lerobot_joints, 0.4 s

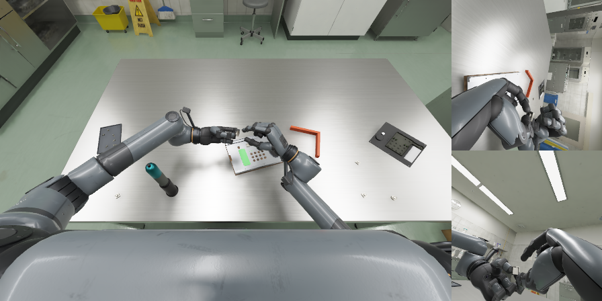R joints -14 32 -27 104 -21 37 63, 458 -77 168, 40 85 -35, 46 14 88, 11, tips 16 27 124, 25 66 125, 6 44 75, -13 40 67. L joints 25 41 -45 95 131 -46 48, 468 -41 153, -40 -85 34, -54 52 66, 0, tips 17 -37 108, 25 -56 109, 6 -45 64, -14 -43 56. Torso joints 670. Base. Head 0 60. Camera 117 0 648, 50 0 -87, 0 -100 0
{"right_j1.pos": -14.2, "right_j2.pos": 32.3, "right_j3.pos": -26.9, "right_j4.pos": 104.4, "right_j5.pos": -20.7, "right_j6.pos": 37.3, "right_j7.pos": 63.3, "right_grip.pos": 12, "right_thumb_x.pos": 16.5, "right_thumb_y.pos": 26.8, "right_thumb_z.pos": 123.7, "right_index_x.pos": 25.2, "right_index_y.pos": 66.0, "right_index_z.pos": 125.3, "right_middle_x.pos": 5.6, "right_middle_y.pos": 43.6, "right_middle_z.pos": 74.6, "right_ring_x.pos": -13.1, "right_ring_y.pos": 40.2, "right_ring_z.pos": 66.6, "left_j1.pos": 25.2, "left_j2.pos": 40.9, "left_j3.pos": -44.6, "left_j4.pos": 94.8, "left_j5.pos": 131.3, "left_j6.pos": -46.5, "left_j7.pos": 47.8, "left_grip.pos": 0, "left_thumb_x.pos": 16.8, "left_thumb_y.pos": -36.7, "left_thumb_z.pos": 108.0, "left_index_x.pos": 24.8, "left_index_y.pos": -56.1, "left_index_z.pos": 109.2, "left_middle_x.pos": 5.6, "left_middle_y.pos": -44.8, "left_middle_z.pos": 63.6, "left_ring_x.pos": -13.5, "left_ring_y.pos": -42.6, "left_ring_z.pos": 56.3, "t1.pos": 670.0, "forward.pos": 0.0, "left.pos": 0.0, "turn_left.pos": 0.0, "pan.pos": -0.1, "tilt.pos": 59.9}

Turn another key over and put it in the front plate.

{"right_j1.pos": -10.8, "right_j2.pos": 29.7, "right_j3.pos": -28.7, "right_j4.pos": 100.7, "right_j5.pos": -21.5, "right_j6.pos": 38.3, "right_j7.pos": 60.4, "right_grip.pos": 12, "right_thumb_x.pos": 16.5, "right_thumb_y.pos": 26.6, "right_thumb_z.pos": 123.8, "right_index_x.pos": 25.0, "right_index_y.pos": 66.0, "right_index_z.pos": 125.3, "right_middle_x.pos": 5.6, "right_middle_y.pos": 43.7, "right_middle_z.pos": 74.6, "right_ring_x.pos": -13.1, "right_ring_y.pos": 40.2, "right_ring_z.pos": 66.7, "left_j1.pos": 25.2, "left_j2.pos": 40.9, "left_j3.pos": -44.6, "left_j4.pos": 94.9, "left_j5.pos": 131.3, "left_j6.pos": -46.4, "left_j7.pos": 47.8, "left_grip.pos": 0, "left_thumb_x.pos": 18.3, "left_thumb_y.pos": -42.0, "left_thumb_z.pos": 105.4, "left_index_x.pos": 24.8, "left_index_y.pos": -51.9, "left_index_z.pos": 106.4, "left_middle_x.pos": 5.6, "left_middle_y.pos": -44.8, "left_middle_z.pos": 63.5, "left_ring_x.pos": -13.4, "left_ring_y.pos": -42.6, "left_ring_z.pos": 56.2, "t1.pos": 670.0, "forward.pos": 0.0, "left.pos": 0.0, "turn_left.pos": 0.0, "pan.pos": -0.2, "tilt.pos": 59.9}
